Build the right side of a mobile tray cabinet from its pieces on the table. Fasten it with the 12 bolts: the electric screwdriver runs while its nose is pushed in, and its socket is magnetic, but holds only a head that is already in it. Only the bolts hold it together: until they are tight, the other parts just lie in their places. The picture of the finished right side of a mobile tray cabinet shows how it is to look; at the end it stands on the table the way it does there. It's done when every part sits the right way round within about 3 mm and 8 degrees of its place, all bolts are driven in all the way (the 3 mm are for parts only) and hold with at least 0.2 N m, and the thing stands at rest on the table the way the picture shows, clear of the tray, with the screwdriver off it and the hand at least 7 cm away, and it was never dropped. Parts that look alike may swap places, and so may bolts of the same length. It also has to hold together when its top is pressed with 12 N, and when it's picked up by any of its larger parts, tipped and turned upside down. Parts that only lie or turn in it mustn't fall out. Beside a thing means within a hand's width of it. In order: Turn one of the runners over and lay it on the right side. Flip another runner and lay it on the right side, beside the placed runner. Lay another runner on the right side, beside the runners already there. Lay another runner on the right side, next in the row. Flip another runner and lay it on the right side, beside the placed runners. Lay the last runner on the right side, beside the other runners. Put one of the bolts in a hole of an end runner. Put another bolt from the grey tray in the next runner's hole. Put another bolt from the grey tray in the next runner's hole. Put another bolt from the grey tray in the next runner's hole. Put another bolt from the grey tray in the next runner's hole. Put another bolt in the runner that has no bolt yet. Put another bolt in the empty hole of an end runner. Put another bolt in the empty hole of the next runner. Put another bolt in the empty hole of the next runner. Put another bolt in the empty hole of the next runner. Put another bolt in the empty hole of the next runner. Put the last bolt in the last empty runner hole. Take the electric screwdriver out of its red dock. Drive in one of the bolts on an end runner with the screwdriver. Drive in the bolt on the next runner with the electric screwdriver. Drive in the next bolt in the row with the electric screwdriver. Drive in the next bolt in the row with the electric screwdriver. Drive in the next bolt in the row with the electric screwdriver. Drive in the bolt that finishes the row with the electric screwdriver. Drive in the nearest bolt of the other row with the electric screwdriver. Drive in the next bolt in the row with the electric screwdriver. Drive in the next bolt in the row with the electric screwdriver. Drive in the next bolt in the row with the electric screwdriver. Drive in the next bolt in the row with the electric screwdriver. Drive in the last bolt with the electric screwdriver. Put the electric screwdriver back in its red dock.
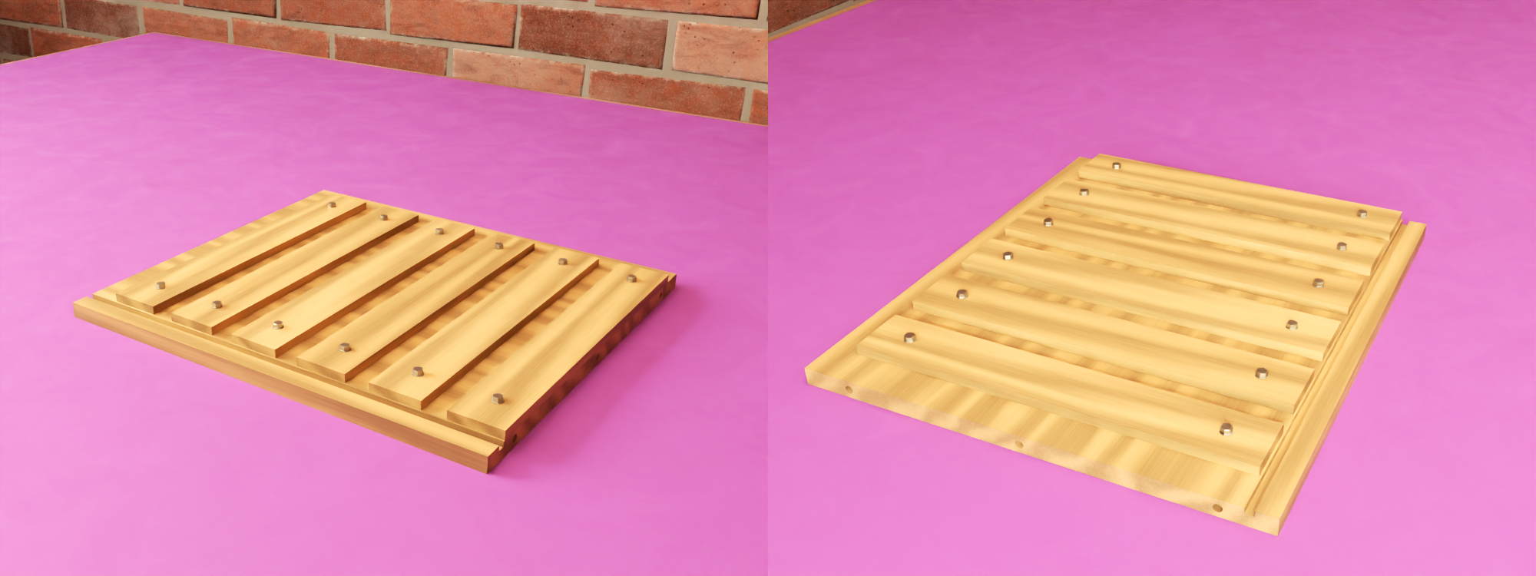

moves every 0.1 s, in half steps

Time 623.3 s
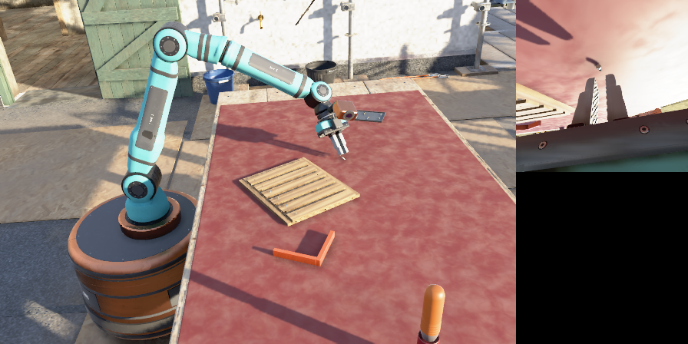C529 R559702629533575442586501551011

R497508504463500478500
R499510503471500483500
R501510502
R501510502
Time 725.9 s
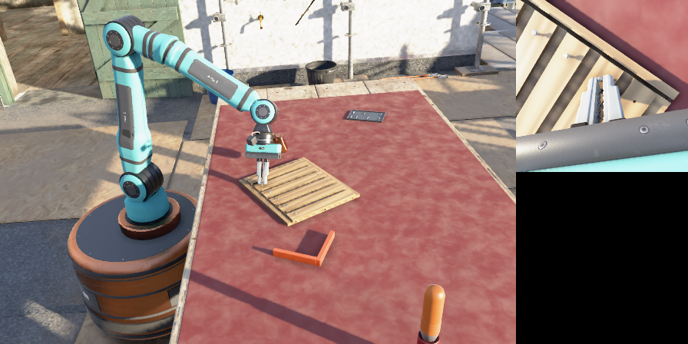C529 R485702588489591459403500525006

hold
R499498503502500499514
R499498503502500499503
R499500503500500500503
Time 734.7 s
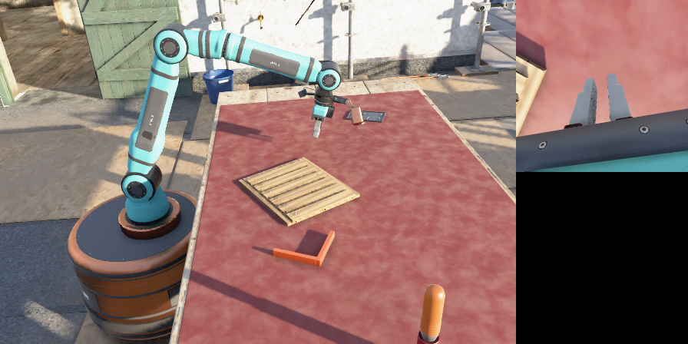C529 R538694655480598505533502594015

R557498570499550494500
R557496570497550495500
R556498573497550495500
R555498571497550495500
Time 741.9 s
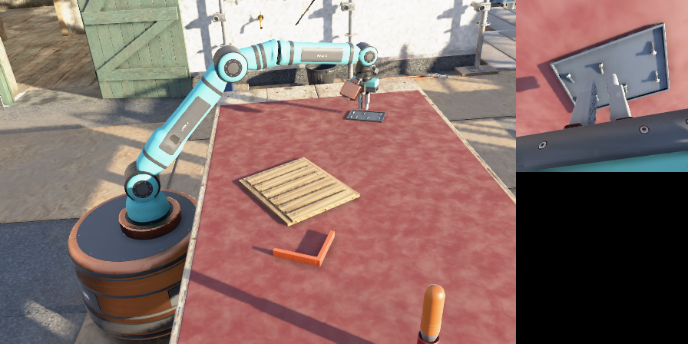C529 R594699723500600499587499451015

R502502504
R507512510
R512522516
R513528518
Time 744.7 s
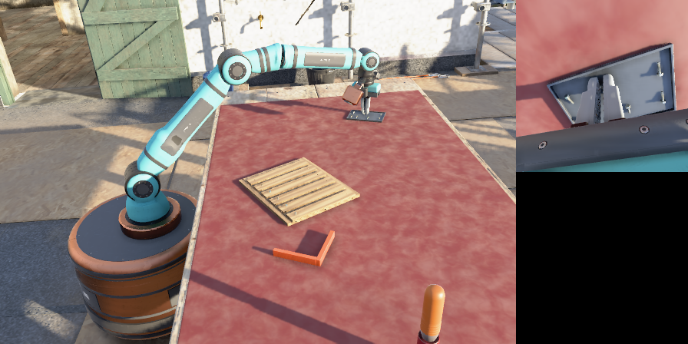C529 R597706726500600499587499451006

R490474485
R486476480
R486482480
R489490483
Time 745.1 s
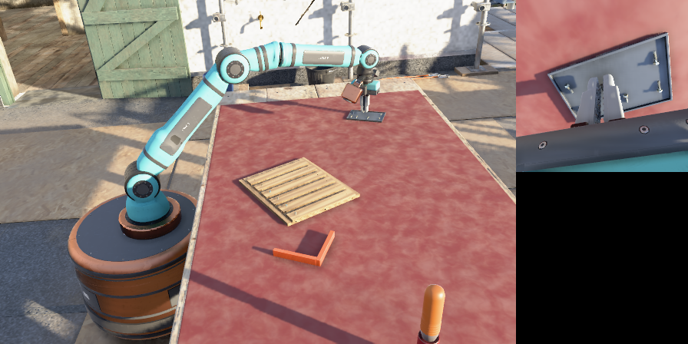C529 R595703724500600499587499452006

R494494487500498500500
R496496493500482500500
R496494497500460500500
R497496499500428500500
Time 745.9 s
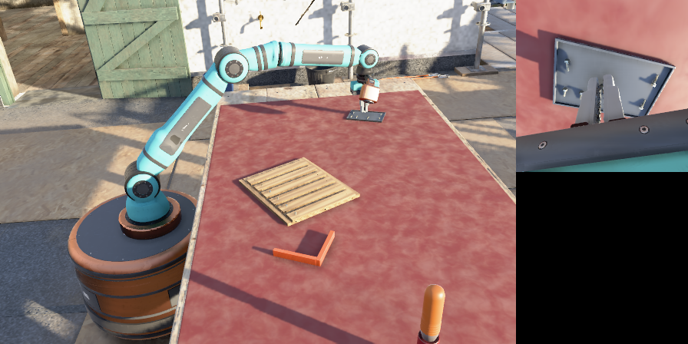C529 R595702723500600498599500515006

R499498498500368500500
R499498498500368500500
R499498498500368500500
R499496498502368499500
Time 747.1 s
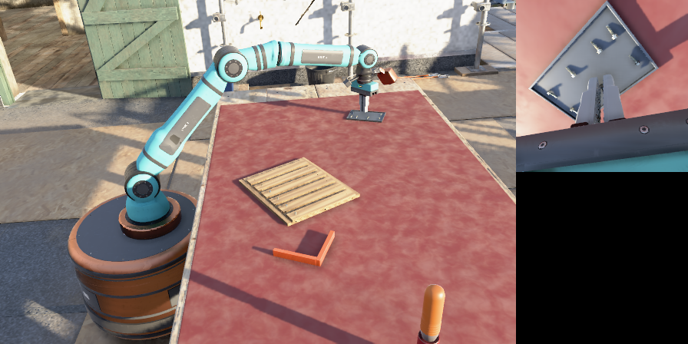C529 R595702723501600498433502574006

R499496498502408499500
R499498498501440502500
hold
R499504498
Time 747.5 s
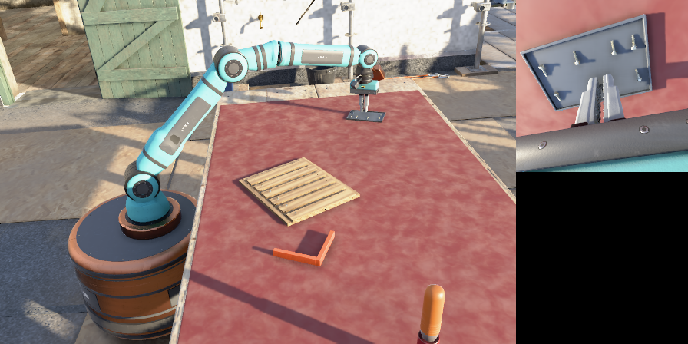C529 R595702723501600498409501541006

R499512498500496500500
R499518498
R499518498
R499514498
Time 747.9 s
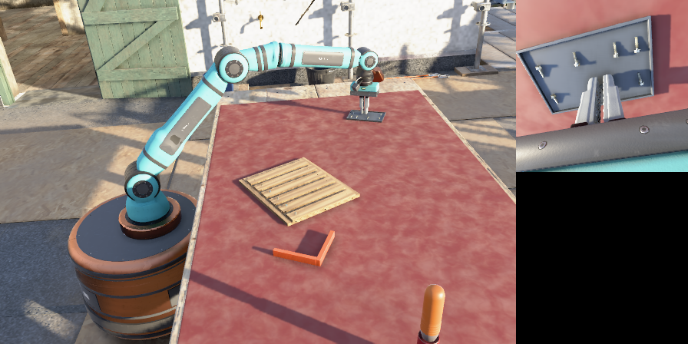C529 R596704723500600498408501540006

R497508499
hold
R497500499502500499514
R497498499500500500504
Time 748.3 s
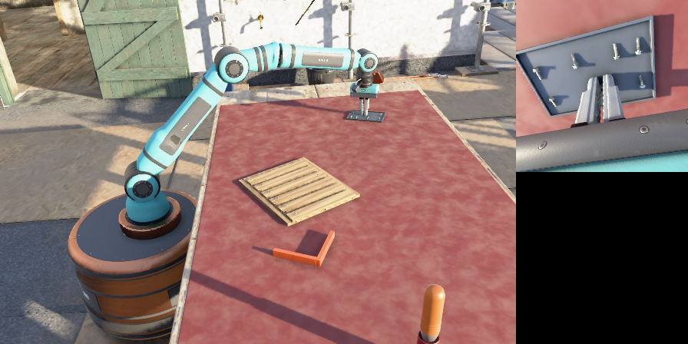C529 R596706723501600498408501540007

R499498498500500500504
hold
R499496498
R497488499504500498500
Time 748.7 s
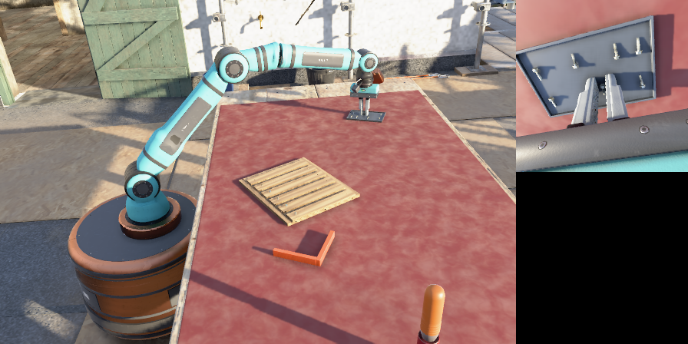C529 R596706723500600498408501540011

R497478504507500496500
R501464511516500492500
R505458520528500489503
R508462521530500488500
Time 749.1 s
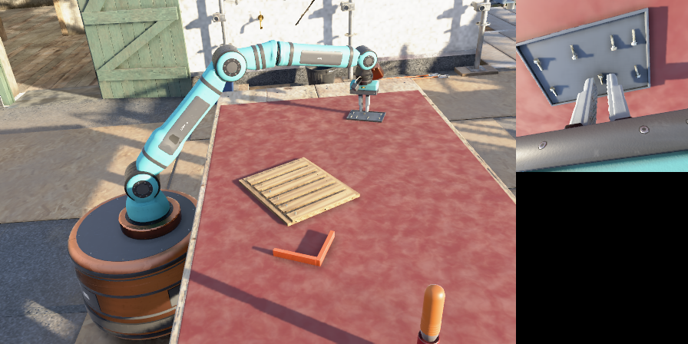C529 R596702725504600507408501540014

R509472518526500489500
R506482513518500491500
hold
hold
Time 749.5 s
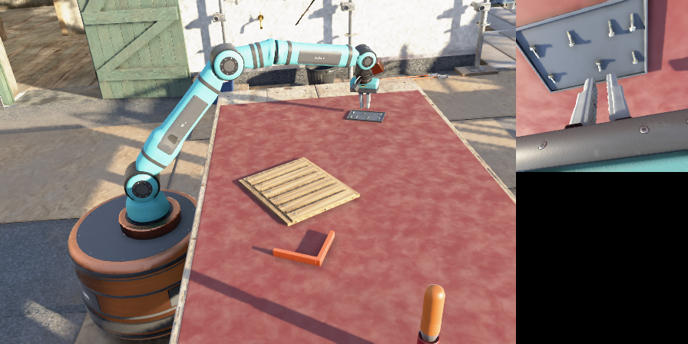C529 R597699727508598517408501540014

R499494498
hold
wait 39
R499496498502500499500
R497496499505500497500
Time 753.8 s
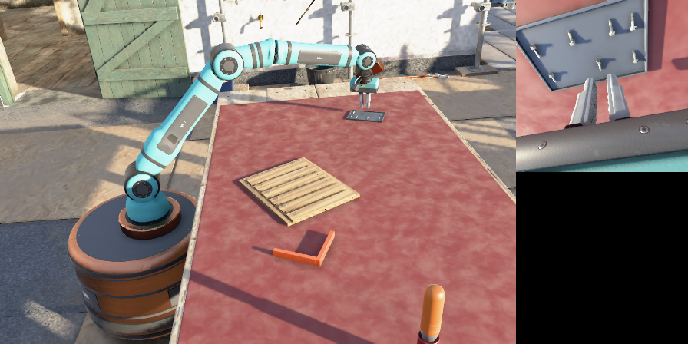C529 R597699727509598517408501540014

R496496497511502495503
R495498494522506489500
R496498491531508487494
R496500491540510482500
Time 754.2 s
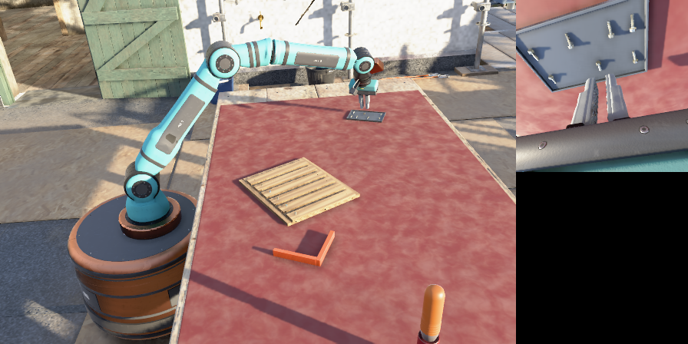C529 R597699726513596526409501542012

R496500493543508479500
R495502494545506478500
R496502491546504475500
R496504493546502475500
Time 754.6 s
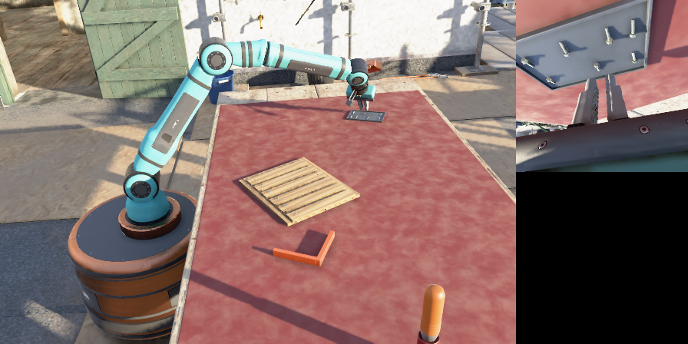C529 R596700726524585547411501545011

R496506493546502475500
R497508495542502477500
R499510494538502481500
R499510494527500487500
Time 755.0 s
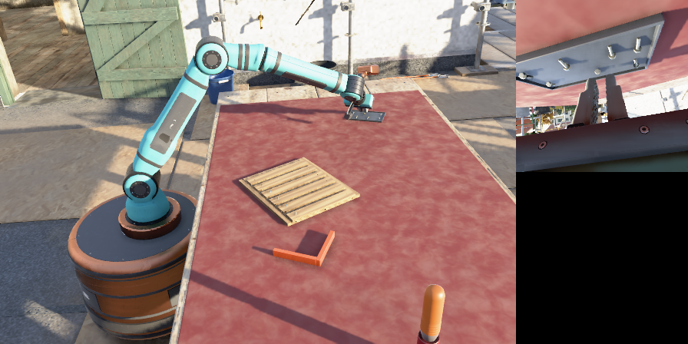C529 R596702725534569564411501546011

R500510496516500492500
R499508498
R497506499
R497504499
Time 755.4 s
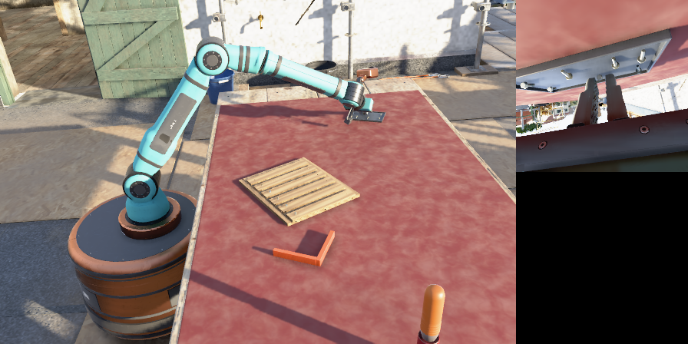C529 R596704725536563569411500546011

R497502499
hold
hold
hold
R497498499500500500489
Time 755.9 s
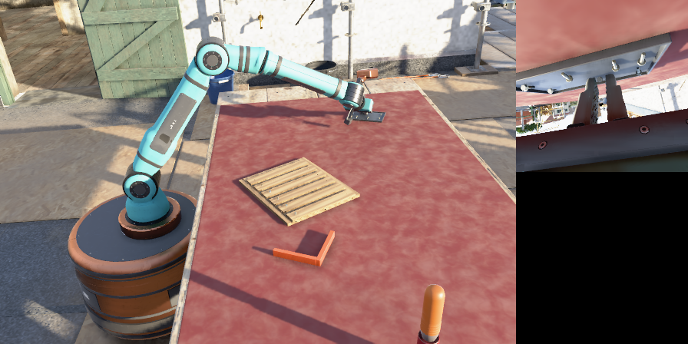C529 R596704724536563569411500546011

hold
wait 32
R497496499
R494488496
R485476487498500501500
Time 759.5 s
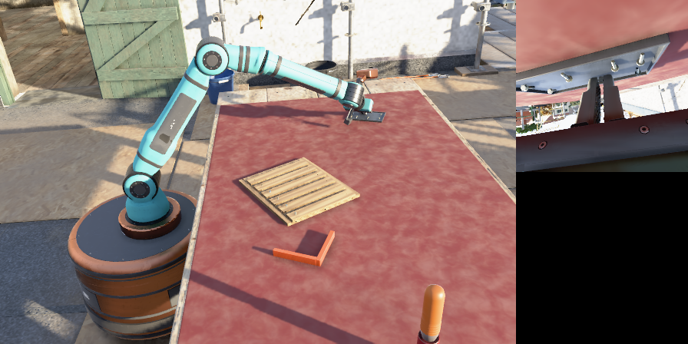C529 R595704724536563569411500546006

R466464468495500503500
R447456446491500504500
R427456424487500506500
R416462410484502508500
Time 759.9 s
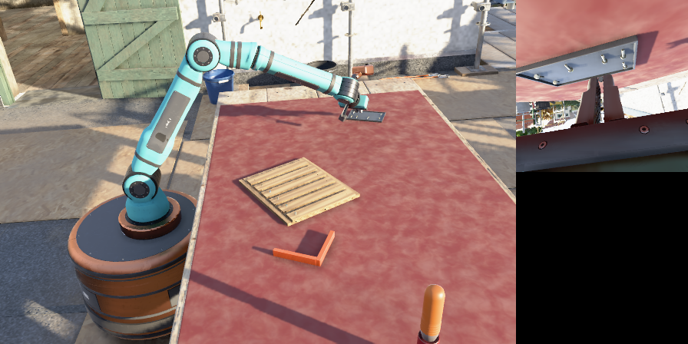C529 R589699718535566567411500546006

R408470398482502509500
R403476389480502510500
R400480387479500512500
R397484386479500512500
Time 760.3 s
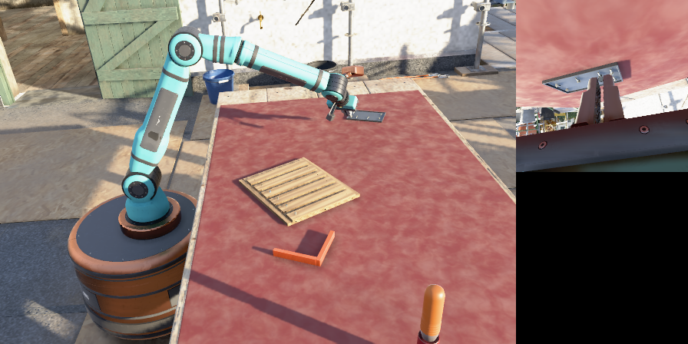C529 R573695699532574559412501547006

R392488388479500512500
R392490388478502511500
R391490391478502511500
R393492392479500512500
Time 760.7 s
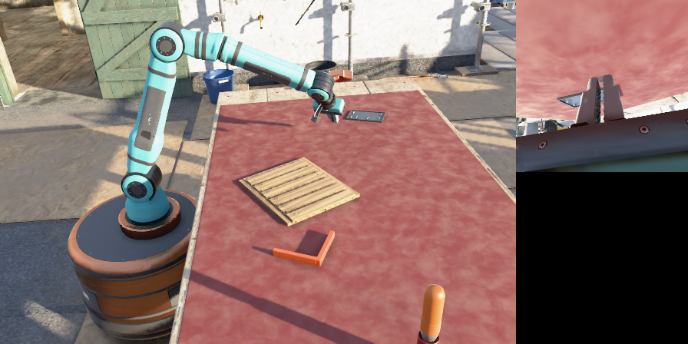C529 R557693682528582550412501547006

R395494391479500512500
R398498392479500512500
R401496390481502512500
R401496390481502512500
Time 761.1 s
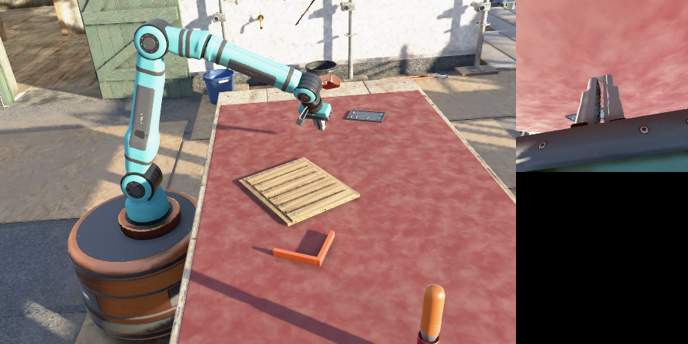C529 R542693665523588542412501548006

R400496388481502512500
R399498389479500512500
R396502393478500511500
R392504393478500511500
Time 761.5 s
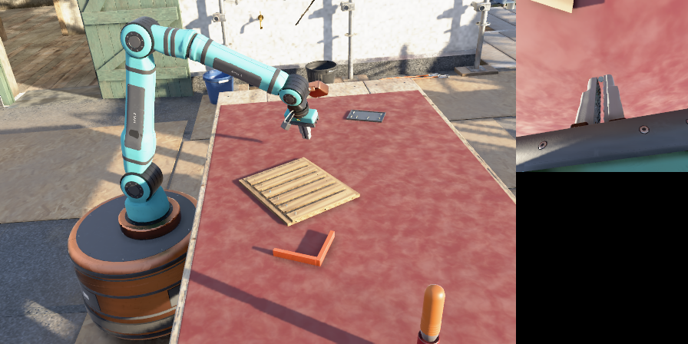C529 R526693648518593533412500548006

R387506393479502512500
R383504393479502512500
R383504388479502512500
R384502386479500512500
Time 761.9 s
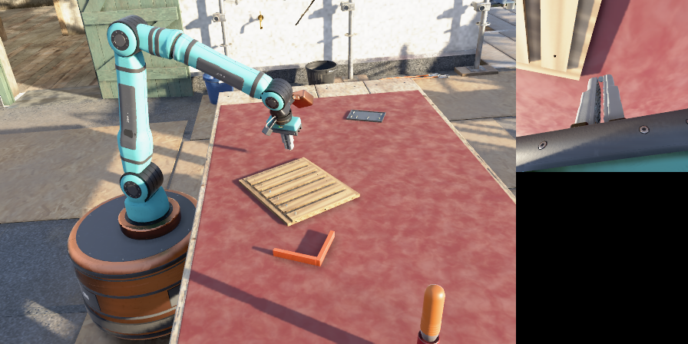C529 R509694631513596523413500549006

R389502383479500512500
R396500384478500513500
R400502388479502512500
R406504395479502512500
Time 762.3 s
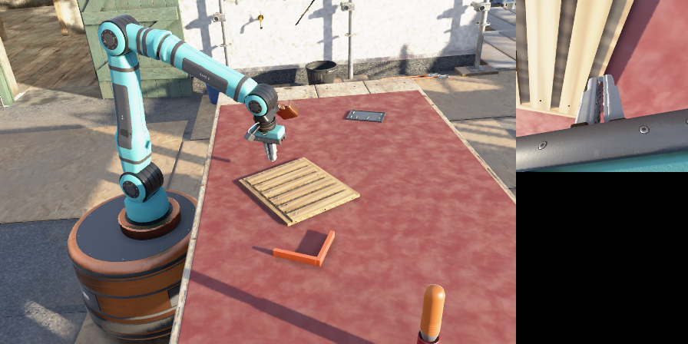C529 R493694613507599513413500549006

R413512405483502511500
R424520417485500510500
R444520441487500506500
R464518464491500504500
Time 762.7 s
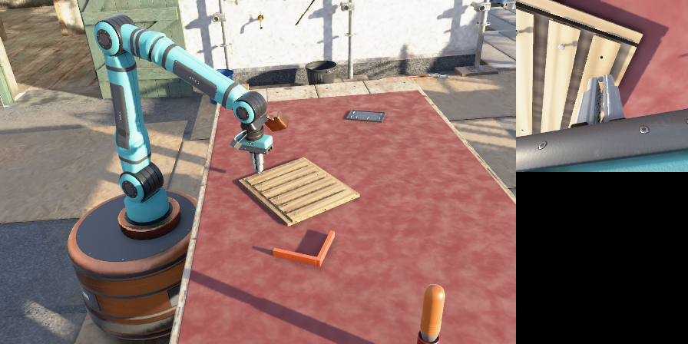C529 R482697601503600505413500549006

R480512483
R490506494
hold
hold
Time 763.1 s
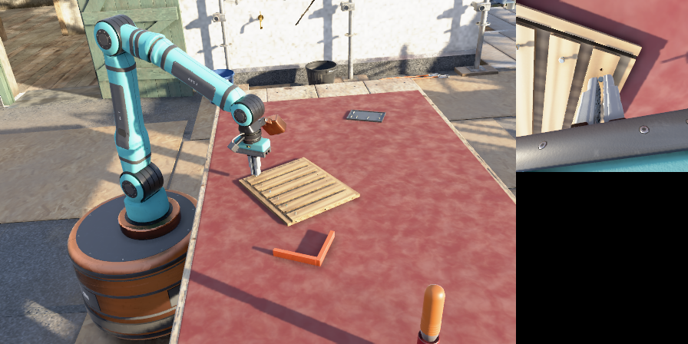C529 R480698599502600504413500550006

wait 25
R495498498
R492502493
R490504489
R490508489
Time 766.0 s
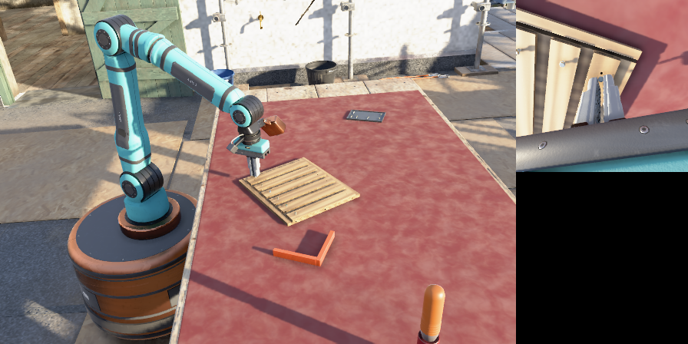C529 R479699598502600504413500550006

hold
R495506498
R497504499
hold
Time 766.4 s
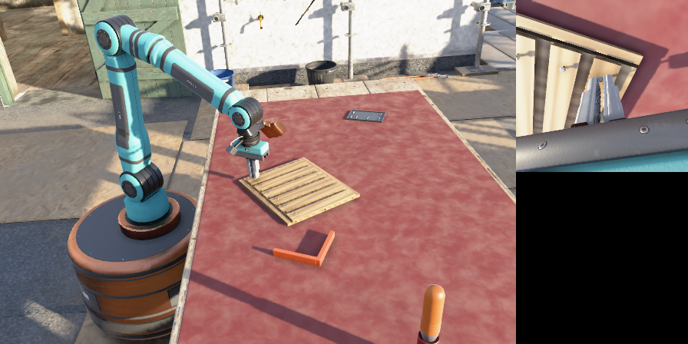C529 R479700597502600504413500549006

R500502500495500503500
R500502500487500506500
R499504503476500514500
R500504504467500519500
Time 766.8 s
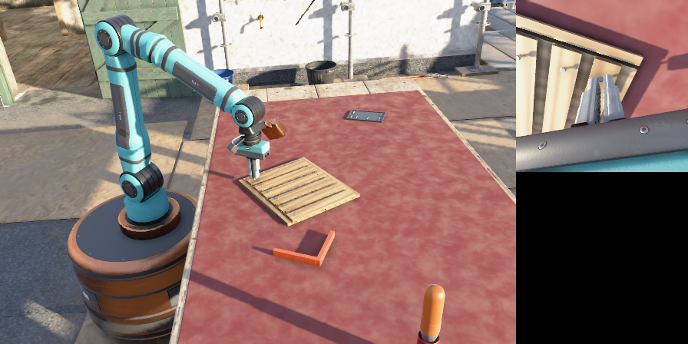C529 R479700597499600499413500550006

R500504504461500524500
R502502504456500524500
R502500504456500524500
R504498503460500522500
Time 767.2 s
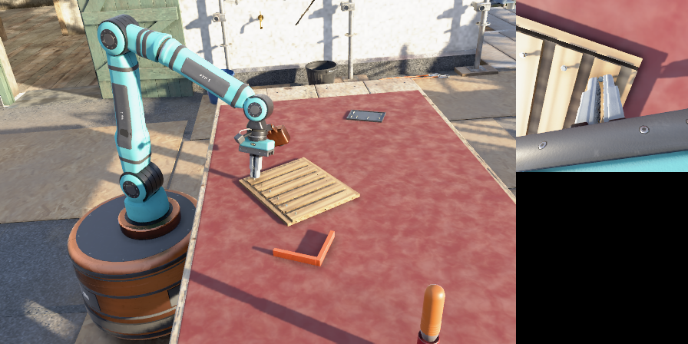C529 R479701598485595474413500550006

R502500504468498516500
R501500502478498511500
hold
hold
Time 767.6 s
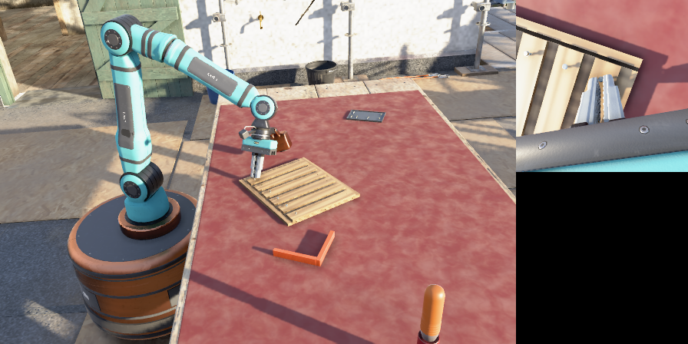C529 R479701598479591463413500549006

hold
hold
hold
hold
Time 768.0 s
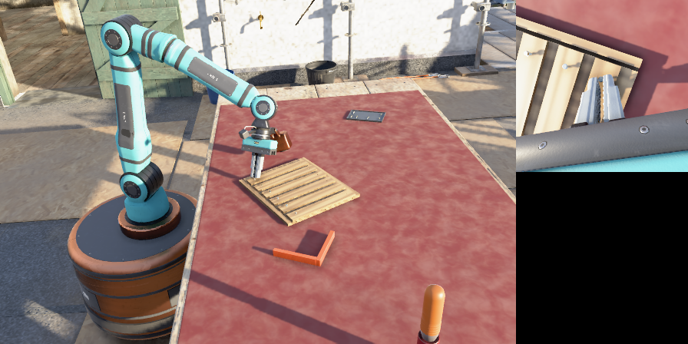C529 R479701598479591463413500549006

hold
hold
hold
hold
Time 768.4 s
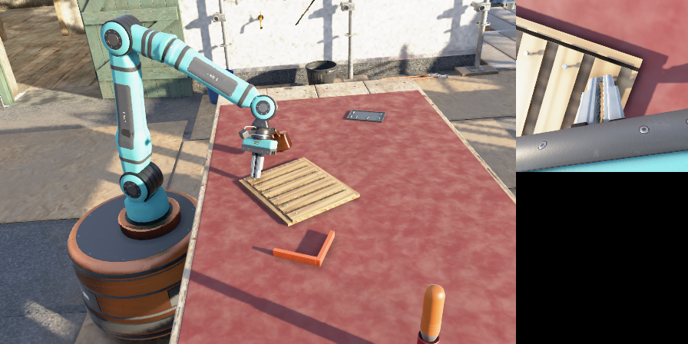C529 R479701598479590463413500549006

hold
hold
hold
hold
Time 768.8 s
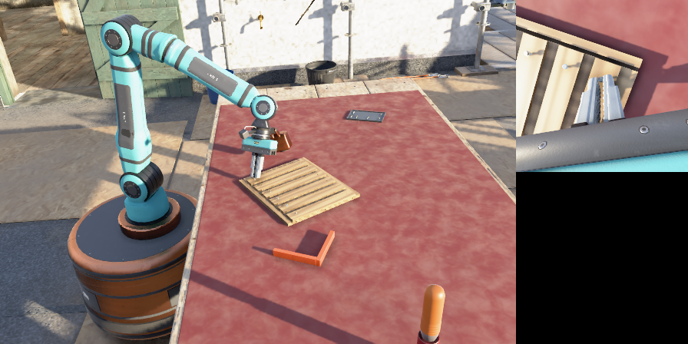C529 R479701598479590463413500549006

hold
hold
hold
hold
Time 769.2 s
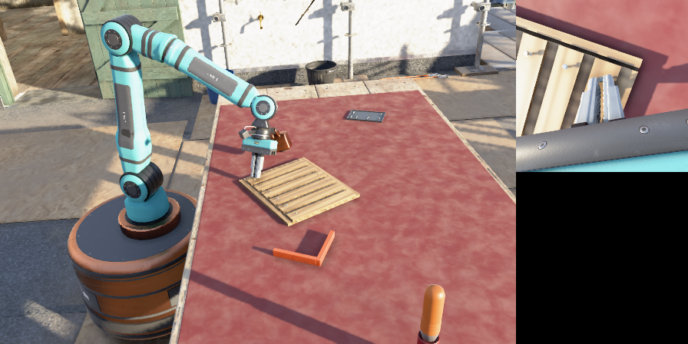C529 R479701598479590463413500549006

hold
hold
hold
hold
